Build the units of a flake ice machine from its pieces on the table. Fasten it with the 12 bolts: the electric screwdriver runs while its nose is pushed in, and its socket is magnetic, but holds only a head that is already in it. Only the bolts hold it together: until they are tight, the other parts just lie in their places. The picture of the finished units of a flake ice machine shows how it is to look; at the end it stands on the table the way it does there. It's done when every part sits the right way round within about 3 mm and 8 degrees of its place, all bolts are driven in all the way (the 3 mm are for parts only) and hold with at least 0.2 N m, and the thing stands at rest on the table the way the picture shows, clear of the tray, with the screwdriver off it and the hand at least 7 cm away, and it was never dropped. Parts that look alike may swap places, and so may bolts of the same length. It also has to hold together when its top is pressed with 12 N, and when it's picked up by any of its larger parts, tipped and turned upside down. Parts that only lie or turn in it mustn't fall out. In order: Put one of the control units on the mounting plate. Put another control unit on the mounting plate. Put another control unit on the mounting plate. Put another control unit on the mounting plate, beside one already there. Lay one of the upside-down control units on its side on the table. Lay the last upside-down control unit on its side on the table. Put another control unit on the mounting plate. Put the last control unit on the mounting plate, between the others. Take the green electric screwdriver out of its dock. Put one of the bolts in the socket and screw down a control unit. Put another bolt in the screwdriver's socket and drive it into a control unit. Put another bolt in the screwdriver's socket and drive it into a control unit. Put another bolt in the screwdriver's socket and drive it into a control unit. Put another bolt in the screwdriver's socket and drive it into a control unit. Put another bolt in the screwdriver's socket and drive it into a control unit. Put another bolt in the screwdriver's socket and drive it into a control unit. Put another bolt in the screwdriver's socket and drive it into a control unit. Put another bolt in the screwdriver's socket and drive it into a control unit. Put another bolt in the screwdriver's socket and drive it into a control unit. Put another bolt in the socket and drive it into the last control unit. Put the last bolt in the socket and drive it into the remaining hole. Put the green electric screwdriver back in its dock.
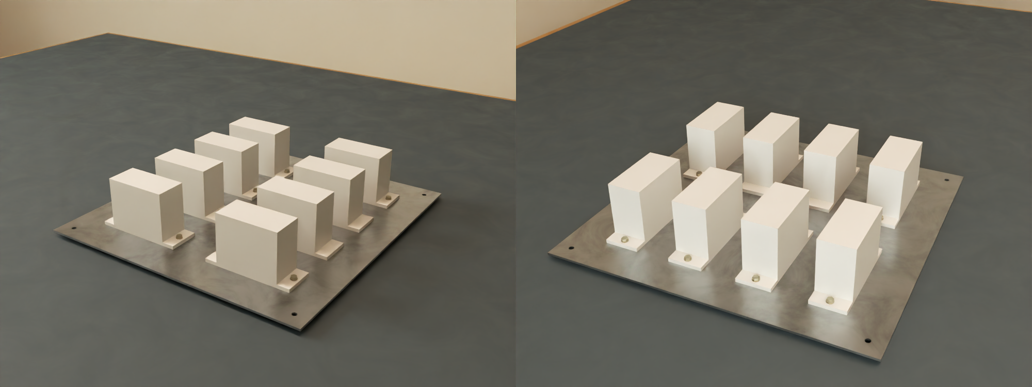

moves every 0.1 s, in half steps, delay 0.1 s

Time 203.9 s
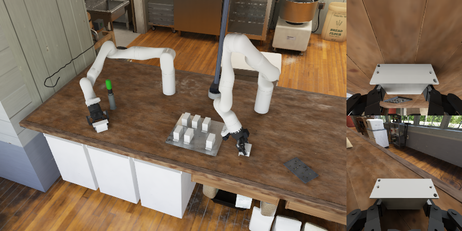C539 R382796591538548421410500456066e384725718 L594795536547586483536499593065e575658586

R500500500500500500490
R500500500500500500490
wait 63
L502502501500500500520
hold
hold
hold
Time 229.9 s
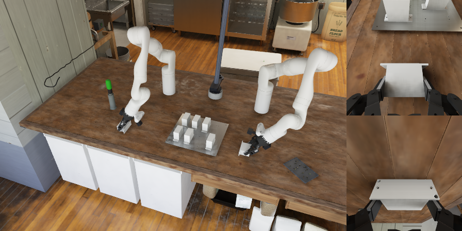C539 R412796596455587518464501407085e450659620 L595794536444580523537499593065e670667551

R500470500 L498472504
R498452499 L488452514503496499500
R496444500498504499500 L476442528505492498500
R496456500491516495500 L470450536516478495500
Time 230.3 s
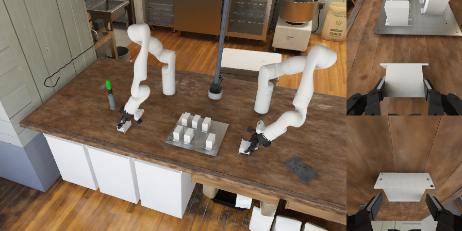C539 R412789596455587518464501407085e451654626 L593787538444580523535497594065e668660557

R497480501481530492500 L475470534531464494500e465466520
R496498503474542489500 L480486530538454493500
R498498499472550485500 L480492525539452491500
R498496499471556482500 L478494524540452489500
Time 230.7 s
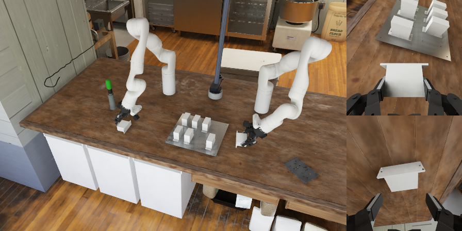C539 R412785596464592515443491418085e447650633 L588781544442578524508476597065e661654560

R500498500472556481500 L481496524540452492500
R500500500474558481500 L481494524539452491500
R500500500476558481500 L481494526540454489500
R501500498480558478500 L480494525540454489500
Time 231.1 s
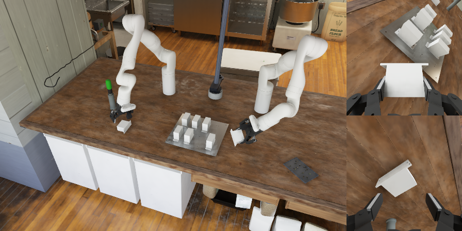C539 R413785596481598507414487451085e441648640 L584781549438575526474450582065e656652560

R499500502483558477500 L480496525541454490500
R500500500486558475500 L480496525541456490500
R501502503489560474500 L481498526542456489500
R500500500491560475500 L480496525542456489500
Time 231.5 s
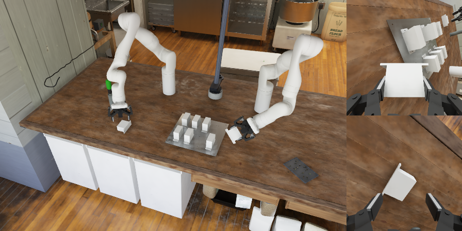C539 R414785595498600500400498492085e433649646 L580780554436572527446433551065e651652560

R502500501493558474500 L480496525542456489500
R500500500496558473500e455520526 L480494525542456489500
R500500500500558470500 L482494525542456489500
R500500500503558470500 L480494525545458488500
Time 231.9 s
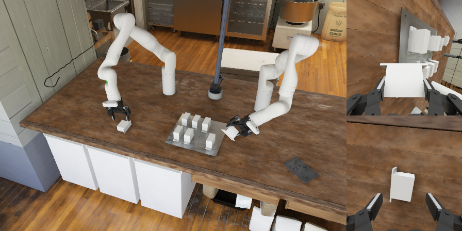C539 R414784595515599493407517534085e425652651 L576780560433569528430429508065e646651560

R500500500503558470500 L479496523545458488500
R499502502505556469500 L477496526545460488500
R500500500508556468500 L478498524545460488500
R503500499512554465500 L480496525545460488500
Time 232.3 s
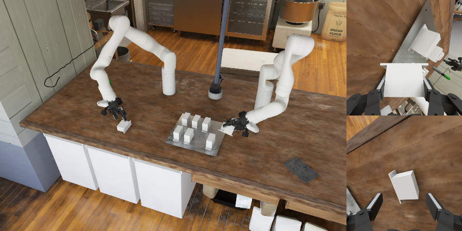C539 R414784594532594486435532569085e418657654 L571779565430566529428440464065e641651559

R500500500514552465500 L480496525545460488500
R500500500517552464500 L481494524546460486500
R498498499519550465500 L480496525548460487500
R500500500520548463500 L480498525546462486500
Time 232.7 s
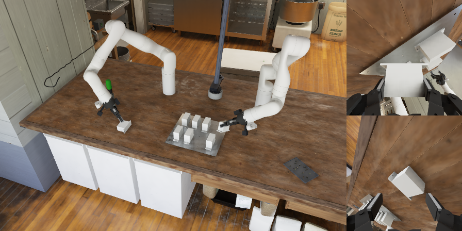C539 R414783593548586481475535590085e411664654 L567779570428563530440465428065e636652559

R500500500522548462500 L481500528545464488500
R499502502524546463500 L477502531538470488500
R500500500524542463500 L476510532530478491500
R499502502522534467500 L478522529516488495500
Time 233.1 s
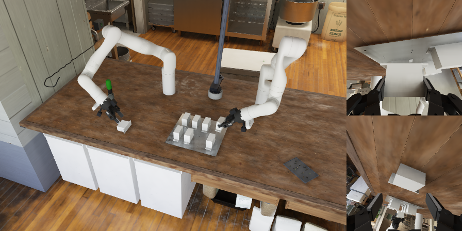C539 R414782592562575475515520597085e405672653 L563779576426560531458495409065e632654557

R499502502519526472500 L483534518505494498500
R500502500516518479500 L492534511
R497502501512512486500 L498528504
R500500500504508493500 L500516500
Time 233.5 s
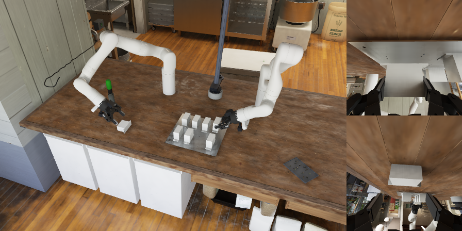C539 R413783592570566473534502594085e401679653 L560786580426560530462500408065e630660551

R500500500501502498500
hold
R500500500
hold
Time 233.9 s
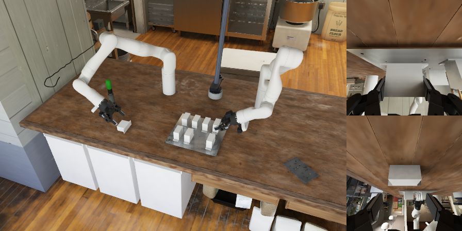C539 R413783592570565472536501593085e401679653 L560787580426560530462499408065e630661551

hold
hold
hold
L500500500
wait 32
R501506498 L500500500
R504518497 L500502500501498498500
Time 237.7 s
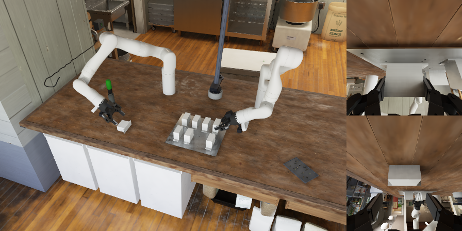C539 R413783592570565472536501593085e401679653 L560787580426560530462499408065e630661551

R508528498 L502506501
R507532499
R505532498498502499500 L502504501
R505532498 L500504500
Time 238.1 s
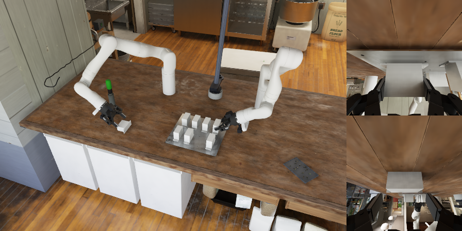C539 R414789592571565472536501593085e399683651 L560788580426561530463500407065e630662550

R504528497 L500506500
R504522497 L501506498
R503516499
L500504500
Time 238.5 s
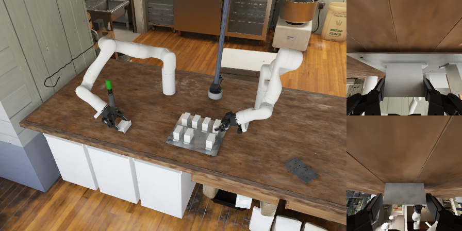C539 R415794592571565472537501593085e398686651 L560789580426561530462500407065e630663549

R498500499
L499502502
R500500500502500501460
R500500500500500500460
R500500500500500500460
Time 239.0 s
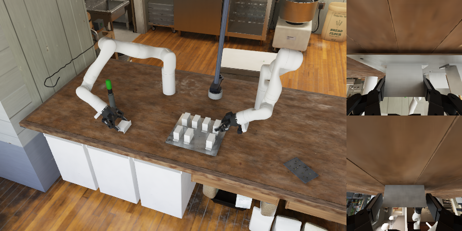C539 R415794591571565472537501593072e398686651 L560789580426561530462500407065e630663549

R500500500500500500460
R500500500500500500490
R500500500500500500490
R500500500500500500490
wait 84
L500502500500500500520
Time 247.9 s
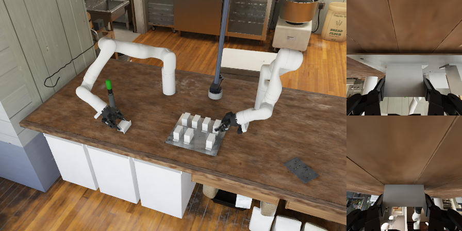C539 R415794592571565471537501593065e398686651 L560789580426561530462500407065e630663549

hold
hold
hold
L500500500
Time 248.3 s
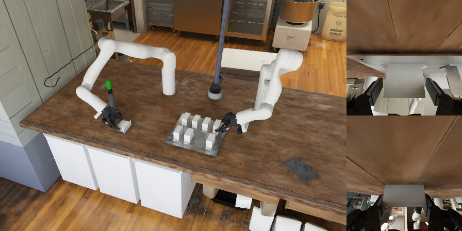C539 R415794592571565471537501593065e398686651 L560790580426561530462500407085e630664549

R500492500 L500490500
R501476498 L500476500
R511456492 L500450500
R527442483499498502500 L502430501
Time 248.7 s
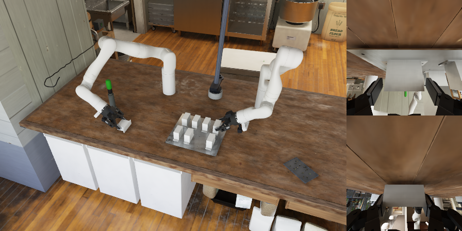C539 R415790591570565471537501593065e400683651 L560785580426561530463500407085e630658553

R554448467494490503500 L503414499
R570460453482482508500 L504410497
R579476449471472512500e526468489 L516420488
R574482451463466519500 L535440473498502499500
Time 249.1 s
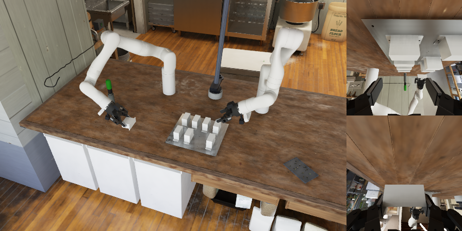C539 R429781583570566472525514596065e406674649 L562767579426561530463500407085e633642571

R568486453459462521500 L557468458492506498500
R566486456457460520500 L568492448483512498500
R562490460457458520500 L578508442475520496500
R559490461457458520500 L582514444468526492500
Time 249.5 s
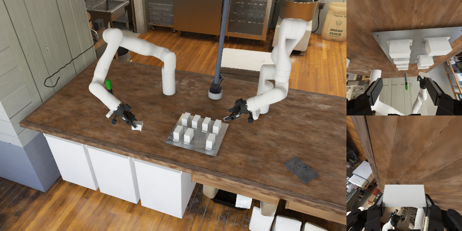C539 R443779574568568472493544590065e410670647 L575763569430566528456490411085e638638577

R561490462457458520500 L582512444464530490500
R562490465457458520500 L583512442463534489460
R558490467457458520500 L581512441463536489460
R558490472458458519500 L581514441464538487460
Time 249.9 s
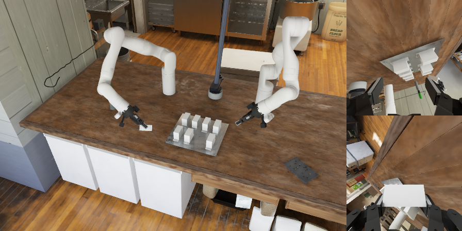C539 R456777567567569472460565565065e413668644 L592765558441577524436473428063e642636580

R561488476458458519500 L581514441465538486460
R560488477459458521500 L581512441465540486469
R561488478459456521500 L580512443467540485500
R564488477460456520500 L578512442470542484500
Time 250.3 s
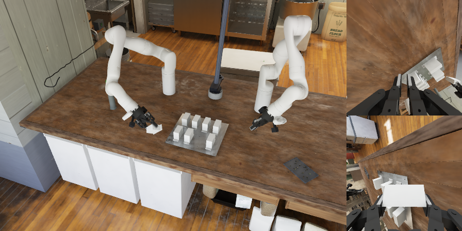C539 R469775563565571472435571527065e415667643 L608767546454587518417465457011e643636580

R568490479461456518500e506502489 L581512441473542483500
R569488480460456520500 L582514444473544483500
R569490485460454520500 L580514443475544482500
R573488487460454520500 L577516444476544481500
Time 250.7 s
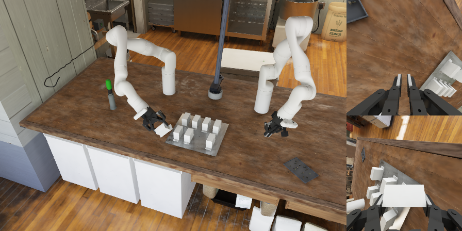C539 R483774560564572473423562484065e417667639 L625770534469594513405470492011e645637579

R569488489462456521500 L578514442479544480500
R570488492463454519500 L580514443481546481500
R568488495463454519500 L583512442484546480500
R571490499463454519500 L582514444484544478500
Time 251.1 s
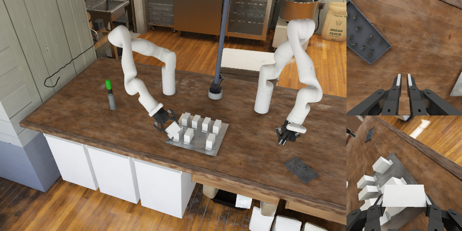C539 R497772558562574475428541444065e422666635 L641772522486599507405484527011e647640575

R576488502461454518500 L580512443488538480500
R577486500463454519500 L578510446491530484500
R581488500466456518500 L574510451494522490500
R589488500469460515500 L562508456497514494500
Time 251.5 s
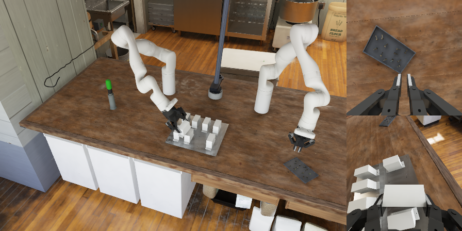C539 R513770558561575475449513415065e428664631 L657774511497600501413497548011e650643570

R586498500478470511500 L547508471
R573506498486482506500 L530504482499502497500
R553522499494492503500 L516502491
R534536500497498501500
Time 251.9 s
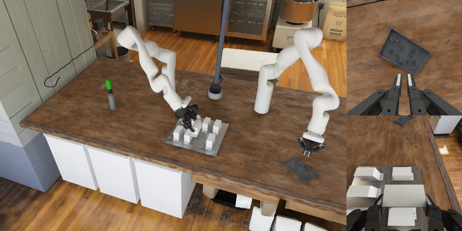C539 R528772558560576476462500407065e437664623 L664775507499600501414499551011e653646567

R519544503
R508548502 L500500500
R504550502
R498550499
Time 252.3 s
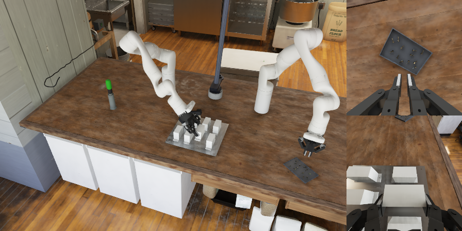C539 R531782558560576476462500407065e438670618 L664775507499600501414499551011e653646567

R498544499
R499534502
R501520503
hold
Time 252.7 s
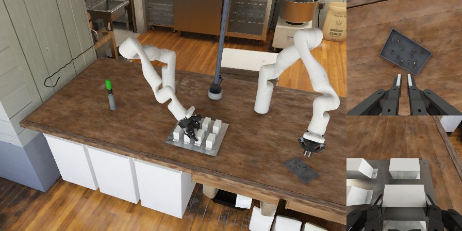C539 R531789558560576476462500407065e437675614 L664775507499600501414499551011e653646567

hold
hold
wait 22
R498502499
hold
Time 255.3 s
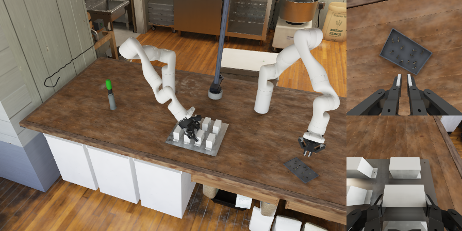C539 R530789558560576476462500407065e438675614 L664775507499600501414499551011e653646567

R498504499
hold
R498504499
R500504500
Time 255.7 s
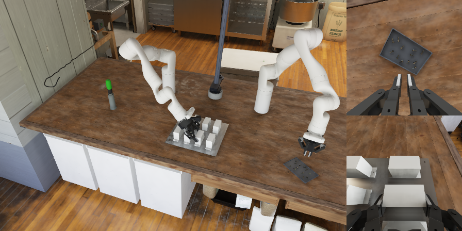C539 R530790558560576476462500407065e437676614 L664775507499600501414499551011e653646567

R500504500
R501502498
R500502500
R500504500
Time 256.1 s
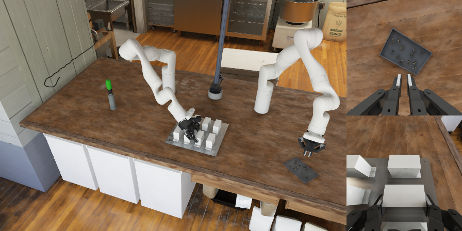C539 R530791558560576475462500407065e437676614 L664775507499600501414499551011e653646567

hold
hold
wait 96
R500502500500500500520
hold
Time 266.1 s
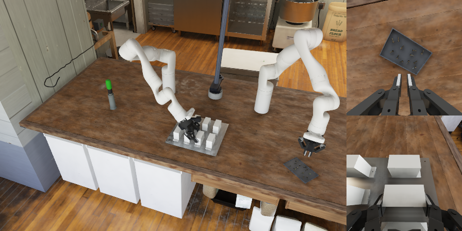C539 R530791558560576476462500407066e437676614 L664775507499600501414499551011e653646567

hold
hold
R500494500
R500480500
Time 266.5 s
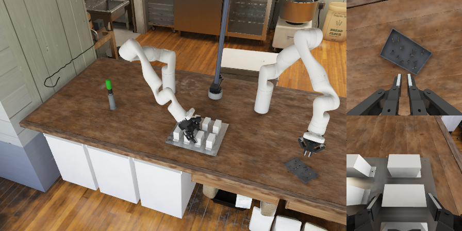C539 R530791558560576476462500407085e437676614 L664775507499600501414499551011e653646567

R495458502
R484436509
R466428521502500501500
R443436535504504500500
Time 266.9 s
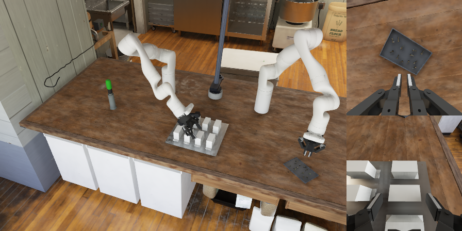C539 R527780560560576475462500408085e435668621 L664775507499600501414499551011e653646567

R424452546509508500500
R415464554512512502500
R414470559517516502500
R414472559521522502500
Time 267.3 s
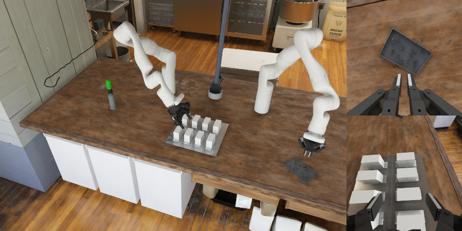C539 R510771571557579477454507411085e428658638 L664775507499600501414499551011e653646567

R414472556523528503477
R414470556525530504500
R414472556526532507500
R415472554526532507500
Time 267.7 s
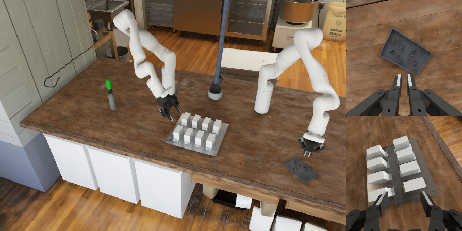C539 R493764583549585479436518425063e430647655 L664775507499600501414499551011e653646567

R417472553526532507500
R415474554524534506500
R415472552523536508500
R412474555523536508500
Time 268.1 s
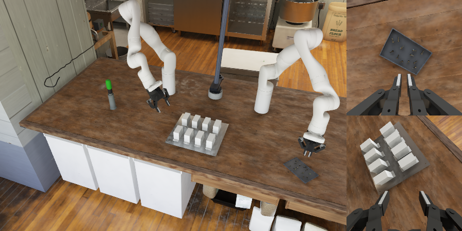C539 R476758594540590482419526447062e438637668 L664775507499600501414499551011e653646567

R413474553520534509500
R413476553520536509500
R415474554520536509500
R414474556518536509500
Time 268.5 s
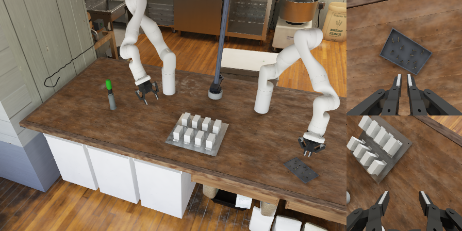C539 R459752605531594486407527474062e447631677 L664775507499600501414499551011e653646567

R414472556518536509500
R415472552517538511500
R415472552517538511500
R413474553515538510500
